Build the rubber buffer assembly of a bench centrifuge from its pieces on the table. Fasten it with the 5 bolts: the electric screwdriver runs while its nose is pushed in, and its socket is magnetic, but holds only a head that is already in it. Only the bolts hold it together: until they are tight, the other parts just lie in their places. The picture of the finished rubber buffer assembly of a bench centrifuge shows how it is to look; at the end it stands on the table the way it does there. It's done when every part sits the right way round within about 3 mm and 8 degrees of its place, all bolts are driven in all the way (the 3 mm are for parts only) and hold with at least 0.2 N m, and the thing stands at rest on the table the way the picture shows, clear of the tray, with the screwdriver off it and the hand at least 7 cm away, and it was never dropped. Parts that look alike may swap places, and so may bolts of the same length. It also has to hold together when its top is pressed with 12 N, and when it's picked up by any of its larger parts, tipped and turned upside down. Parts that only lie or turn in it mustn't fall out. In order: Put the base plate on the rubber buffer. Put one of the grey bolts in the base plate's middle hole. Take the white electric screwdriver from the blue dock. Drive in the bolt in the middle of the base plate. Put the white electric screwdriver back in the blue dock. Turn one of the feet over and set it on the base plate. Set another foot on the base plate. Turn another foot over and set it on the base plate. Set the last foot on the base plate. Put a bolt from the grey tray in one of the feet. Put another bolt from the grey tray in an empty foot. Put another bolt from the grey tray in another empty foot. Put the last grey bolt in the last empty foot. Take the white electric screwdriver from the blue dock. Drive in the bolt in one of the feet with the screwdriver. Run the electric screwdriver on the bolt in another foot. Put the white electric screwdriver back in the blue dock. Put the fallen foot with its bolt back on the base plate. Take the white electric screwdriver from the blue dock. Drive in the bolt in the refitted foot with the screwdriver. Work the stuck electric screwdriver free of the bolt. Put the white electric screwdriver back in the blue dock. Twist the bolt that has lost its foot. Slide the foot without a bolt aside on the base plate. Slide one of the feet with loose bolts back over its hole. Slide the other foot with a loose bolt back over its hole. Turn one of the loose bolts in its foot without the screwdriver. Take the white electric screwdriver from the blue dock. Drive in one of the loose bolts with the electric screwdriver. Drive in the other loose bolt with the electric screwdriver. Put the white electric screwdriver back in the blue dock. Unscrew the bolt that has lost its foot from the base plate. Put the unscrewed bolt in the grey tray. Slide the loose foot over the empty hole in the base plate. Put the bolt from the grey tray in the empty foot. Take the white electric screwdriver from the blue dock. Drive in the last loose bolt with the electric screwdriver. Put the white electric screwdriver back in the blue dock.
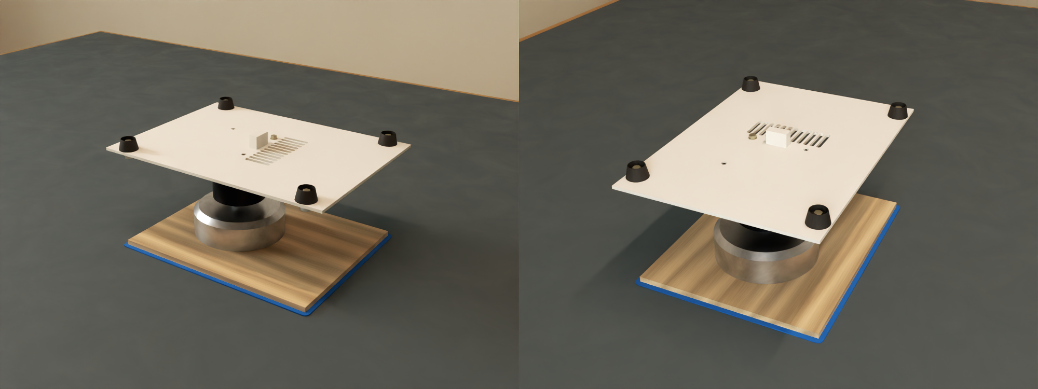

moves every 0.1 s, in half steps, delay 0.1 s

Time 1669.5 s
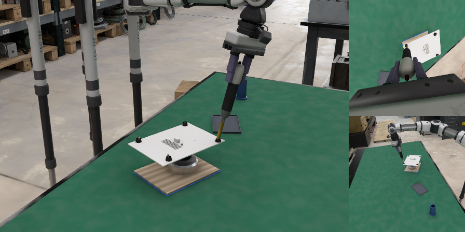C524 R537602534476597491419475447033e475552587

hold
hold
hold
hold
hold
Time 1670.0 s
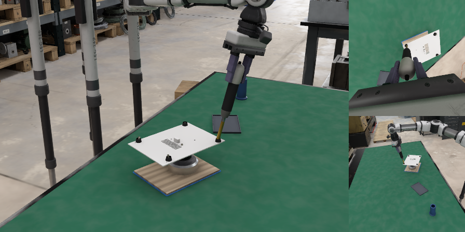C524 R537602534476597492419475447033e474552587

R501502498
hold
hold
hold
hold
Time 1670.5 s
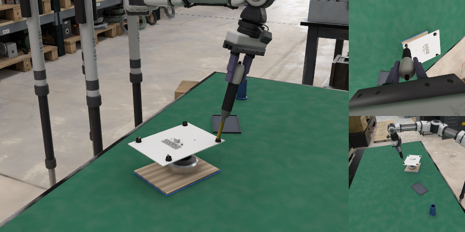C524 R537602534476597492419475447034e475552587

hold
hold
hold
hold
hold
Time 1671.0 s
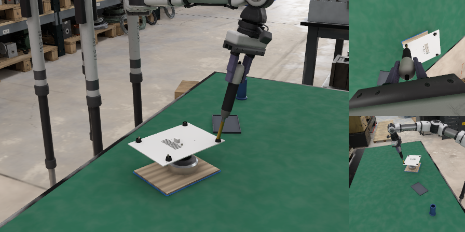C524 R537602534476597492419475447033e474552587

hold
hold
hold
hold
hold
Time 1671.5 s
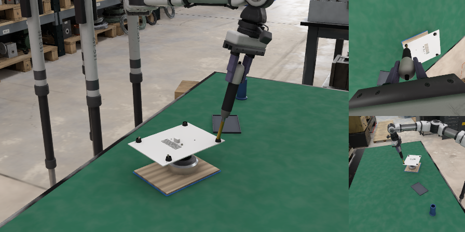C524 R537602534476597492419475447033e475552587

hold
hold
R500504500
R498504499
R500502500
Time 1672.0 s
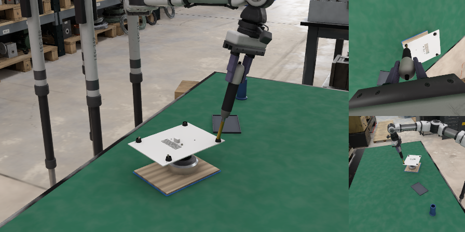C524 R537602534476597492419475447034e474552587

R501502498
hold
hold
hold
hold
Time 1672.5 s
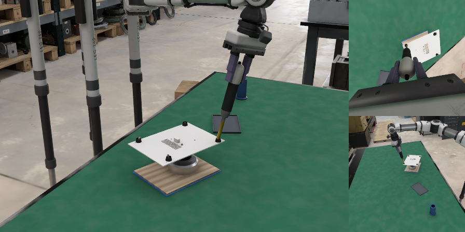C524 R537602535475597492419475447034e475552587

hold
hold
hold
hold
hold
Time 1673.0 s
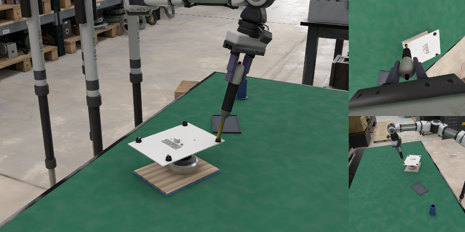C524 R537602534476597492419475447034e474552587

hold
hold
hold
hold
hold
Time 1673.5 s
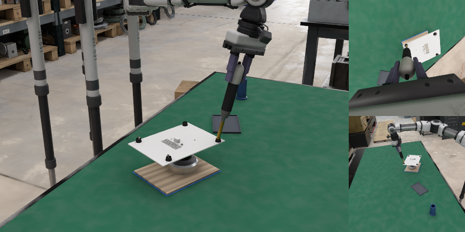C524 R537602534476597492419475447034e475552587

hold
R500506497
R501504498
hold
hold
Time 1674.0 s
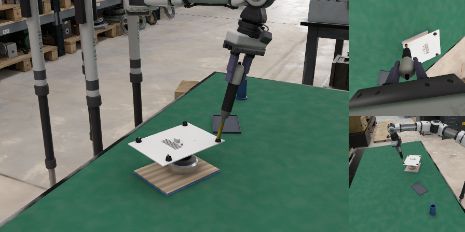C524 R537602534475597492419475447034e475552587

hold
hold
R501502498
R501500498
hold
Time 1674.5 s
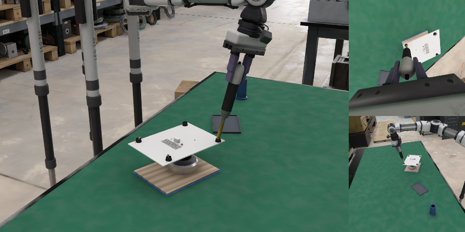C524 R537602534475597492419475447033e475552587

R501500498
R501500498
R501498498
hold
R503496500
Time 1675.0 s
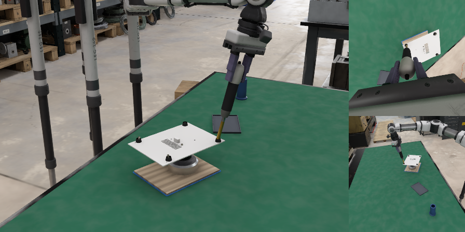C524 R537602534476597492419475447034e475552587

hold
R502494501
R502492501
hold
R503490500
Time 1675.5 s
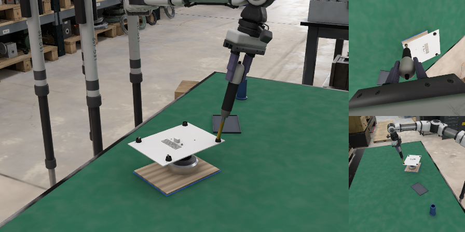C524 R537602535475597492419475447034e475551587

hold
R503488502
R503486502
R503484502
R503484502
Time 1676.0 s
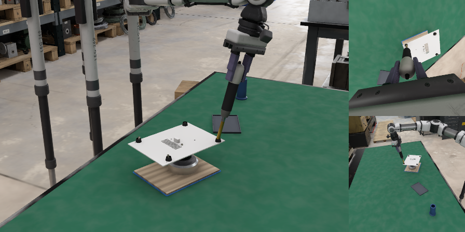C524 R537602534475597492419475447034e475551587

R503484502
R503482502
hold
R504480501
R499496502498500499500
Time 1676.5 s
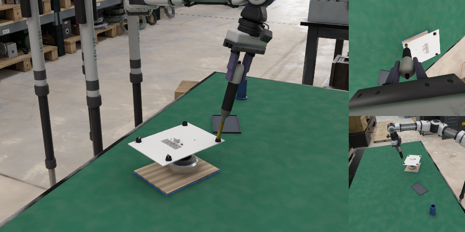C524 R537601534476597492419475447034e475551587

hold
hold
hold
hold
hold
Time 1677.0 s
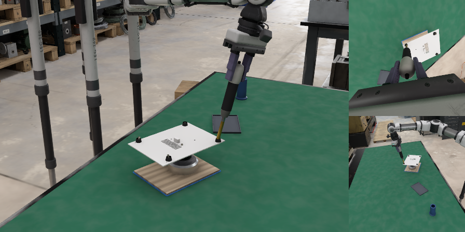C524 R537601535476597493419475447034e475551587

hold
hold
hold
hold
hold
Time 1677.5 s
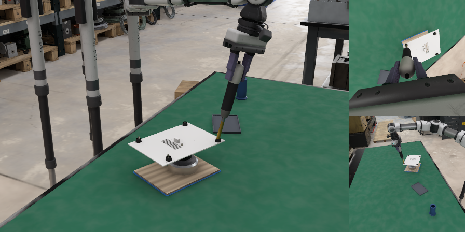C524 R537601534476597493419476447034e474551587

R503498500497498500500
hold
hold
hold
hold
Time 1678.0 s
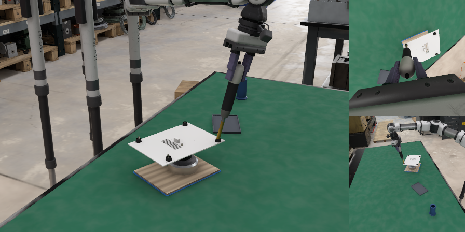C524 R537601534475597493419475447034e475551587

hold
R502498501
hold
hold
hold
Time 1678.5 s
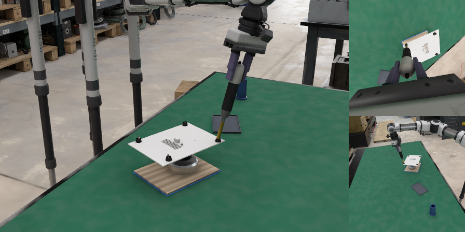C524 R537601534475597492419475447034e475551587

hold
hold
hold
hold
hold
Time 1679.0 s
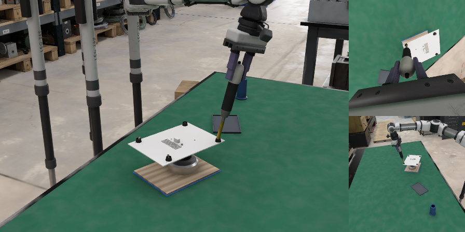C524 R537601535476597492419475447034e475551587

hold
hold
hold
hold
hold
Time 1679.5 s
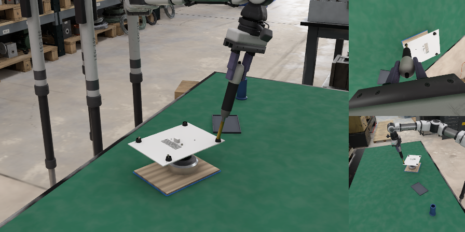C524 R537601534477597492419476447034e474551587

hold
hold
hold
hold
hold
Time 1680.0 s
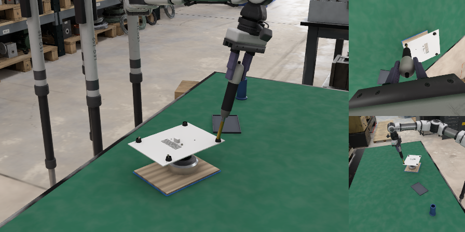C524 R537601534476597492419476447034e475551587

hold
hold
hold
hold
R498504499
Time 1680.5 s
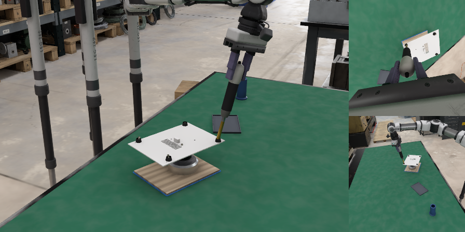C524 R537601535476597492419475447033e475551587

R500502500
hold
hold
R498502499
hold
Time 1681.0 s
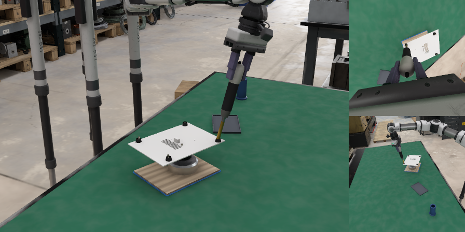C524 R537601535475597492419475447034e475551587

hold
hold
hold
hold
hold
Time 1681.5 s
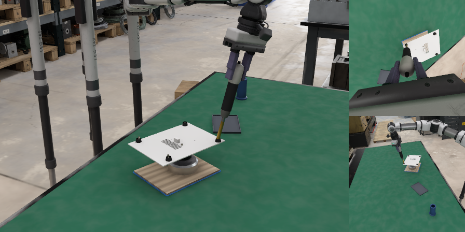C524 R537601535476597492419476447034e475551587

hold
R500504500
R498502499
hold
hold
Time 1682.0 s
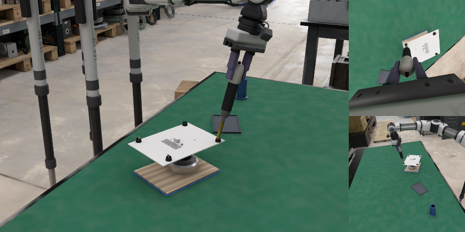C524 R537600535476597492419476447034e475551587

hold
hold
hold
hold
hold
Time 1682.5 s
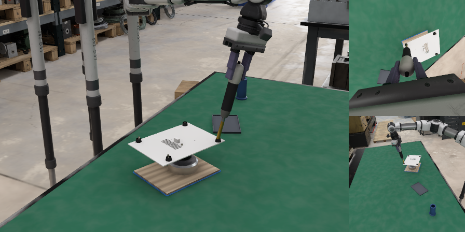C524 R537600535476597492419476447033e475551587

hold
hold
R500506497
R500508497
R500510497
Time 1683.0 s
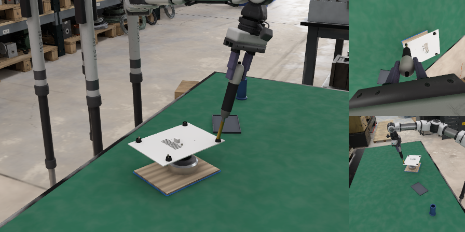C524 R537601535476597492419475447033e475551587

R498510499
R500512497
R500512497
hold
hold
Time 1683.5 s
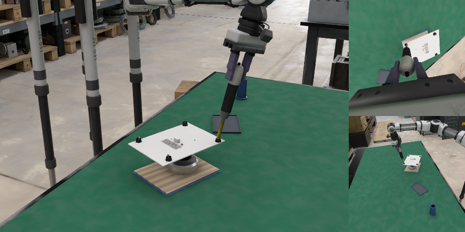C524 R537601535475597493420475445034e475551587

hold
hold
R498510499
hold
hold
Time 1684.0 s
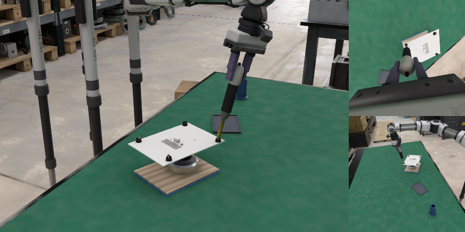C524 R537601535476597493419475447034e475551587

hold
hold
hold
hold
hold
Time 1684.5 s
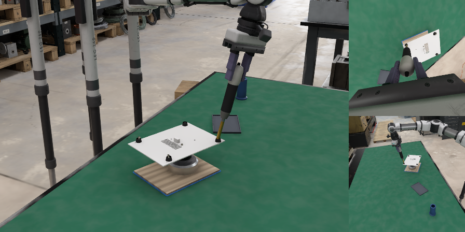C524 R537601535476597492419476447034e475551587

hold
R500514497
R500516497
R498518499
R497520498
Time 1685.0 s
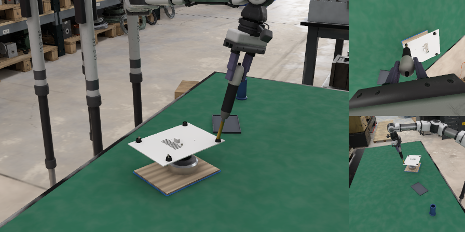C524 R537601535476597492419475447034e475551587

R498522496
R496522495
hold
hold
R498522496
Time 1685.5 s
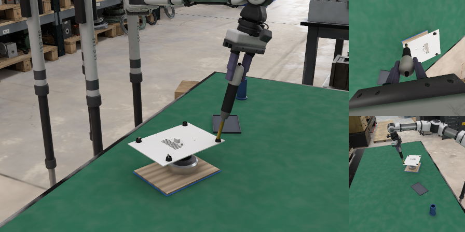C524 R537601535476597492419476447033e475551587

hold
hold
hold
hold
hold
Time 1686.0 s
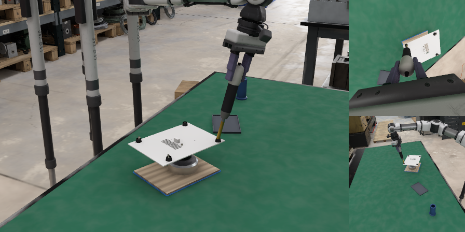C524 R537602535476597492419475447034e475551587

hold
hold
R494522495500500497500
R489522494498500496500
R488524493498500496500
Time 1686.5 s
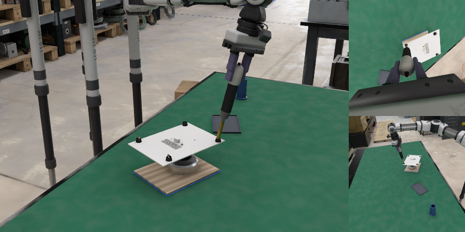C524 R536602534477597492419477447033e474552587

R489524492501500496500
R490526490501500496500
R492526491
R492526494500498497500
R493526492
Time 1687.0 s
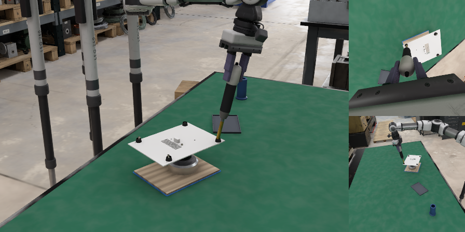C524 R535601534479598493418479446033e472552586

hold
hold
hold
hold
R495526496497500500500
